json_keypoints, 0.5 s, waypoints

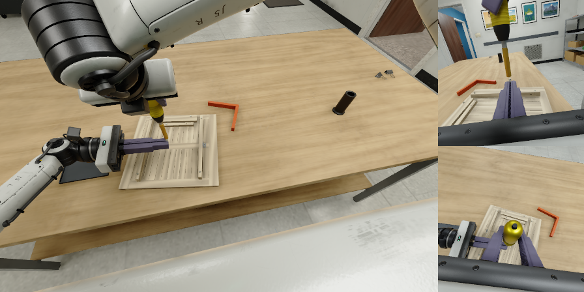R 485 65 261, 63 0 -78, -1 -100 -1, 32. L 480 78 108, 0 -99 -14, -100 0 0, 2. Base. Head -12 55. Camera 141 -15 541, 56 -12 -82, -21 -98 0
{"right": {"points": [409.8, 65.6, 354.6, 485.1, 91.5, 261.2, 484.6, 39.2, 260.8]}, "left": {"points": [479.4, 196.4, 124.7, 468.8, 77.5, 107.6, 490.5, 77.6, 107.7]}, "base": [0.0, 0.0, 0.000], "head": [-0.210, 0.959]}

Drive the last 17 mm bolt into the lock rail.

{"right": {"points": [408.5, 67.4, 348.9, 483.4, 77.8, 255.1, 483.3, 57.8, 254.9]}, "left": {"points": [479.4, 196.1, 124.9, 469.3, 77.4, 107.6, 489.3, 77.4, 107.6]}, "base": [0.4, 0.0, 0.000]}
